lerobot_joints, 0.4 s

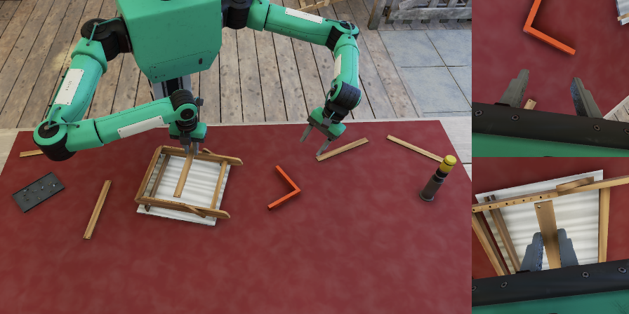R joints 79 34 -81 120 -96 95 -60, 461 -85 134, 0 3 -100, 57 82 3, 21. L joints 73 56 -70 95 -79 83 -29, 610 287 146, -1 -40 -92, -91 -38 18, 60. Torso joints 562. Base. Camera 1300 -301 1136, -58 26 -77, 40 91 1
{"right_j1.pos": 79.5, "right_j2.pos": 34.1, "right_j3.pos": -81.3, "right_j4.pos": 120.5, "right_j5.pos": -96.5, "right_j6.pos": 94.7, "right_j7.pos": -59.8, "right_grip.pos": 19, "left_j1.pos": 73.3, "left_j2.pos": 56.0, "left_j3.pos": -70.0, "left_j4.pos": 94.6, "left_j5.pos": -79.5, "left_j6.pos": 82.9, "left_j7.pos": -28.7, "left_grip.pos": 55, "t1.pos": 561.8, "forward.pos": 0.0, "left.pos": 0.0, "turn_left.pos": 0.0}

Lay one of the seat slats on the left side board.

{"right_j1.pos": 77.3, "right_j2.pos": 33.4, "right_j3.pos": -84.0, "right_j4.pos": 120.0, "right_j5.pos": -100.0, "right_j6.pos": 94.2, "right_j7.pos": -59.0, "right_grip.pos": 16, "left_j1.pos": 74.1, "left_j2.pos": 59.7, "left_j3.pos": -76.5, "left_j4.pos": 100.4, "left_j5.pos": -95.0, "left_j6.pos": 88.5, "left_j7.pos": -44.3, "left_grip.pos": 55, "t1.pos": 561.6, "forward.pos": 0.0, "left.pos": 0.0, "turn_left.pos": 0.0}
